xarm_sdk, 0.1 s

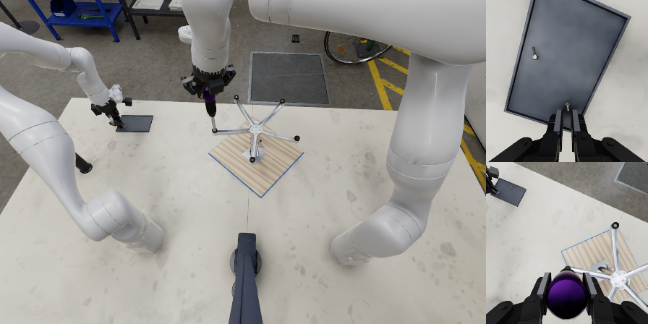R 385 124 1135, 33 18 -93, 44 -90 -2, 36. L 531 581 798, 0 0 -100, -92 -39 0, 9. Camera -93 4 1570, 51 3 -86, 6 -100 0
right.set_servo_cartesian([384.7, 124.1, 1135.0, -178.8, -22.2, 25.9])
right.set_gripper_position(360)
left.set_servo_cartesian([530.8, 581.1, 798.1, 180.0, 0.1, -67.0])
left.set_gripper_position(92)

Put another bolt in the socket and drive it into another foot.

right.set_servo_cartesian([384.7, 124.2, 1130.0, -179.0, -22.1, 26.0])
right.set_gripper_position(267)
left.set_servo_cartesian([529.8, 580.1, 790.1, 180.0, 0.1, -62.5])
left.set_gripper_position(96)
